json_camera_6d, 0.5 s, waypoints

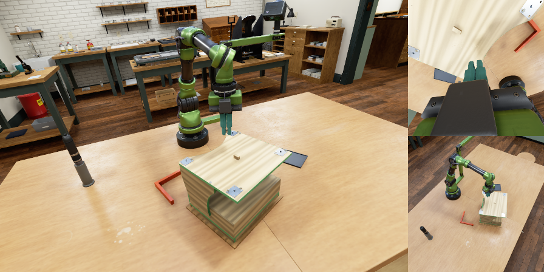R 72 -20 680, 9 86 49, -99 3 14, 6. Camera 1350, -9 -86 -50
{"arm": {"position": [0.072, -0.020, 0.680], "rotation": [-0.106, 0.503, -0.858, -0.990, 0.028, 0.139], "gripper": 0.006}}

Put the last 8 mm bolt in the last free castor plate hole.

{"arm": {"position": [-0.047, 0.035, 0.638], "rotation": [-0.538, 0.652, -0.534, -0.811, -0.227, 0.540], "gripper": 0.000}}
